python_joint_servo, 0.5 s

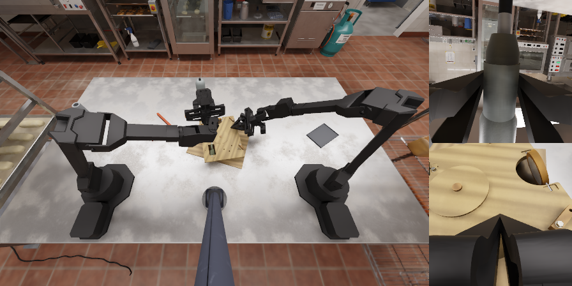R joints 40 16 119 80 32 -111, 346 -96 812, 8 74 -67, 99 -10 1, 0. L joints 77 27 85 -83 85 -68, 366 53 988, 97 19 -14, -19 98 -2, 29. Head 0 60. Camera -93 0 1412, 50 0 -87, 0 -100 0
right.servo_j([0.692, 0.274, 2.085, 1.392, 0.553, -1.946])
right.gripper.move(0.000)
left.servo_j([1.339, 0.474, 1.476, -1.453, 1.482, -1.184])
left.gripper.move(0.029)
head.move(0.001, 1.046)

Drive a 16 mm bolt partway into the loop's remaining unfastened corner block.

right.servo_j([0.692, 0.281, 2.091, 1.419, 0.552, -1.965])
left.servo_j([1.347, 0.490, 1.496, -1.411, 1.545, -1.153])
left.gripper.move(0.019)
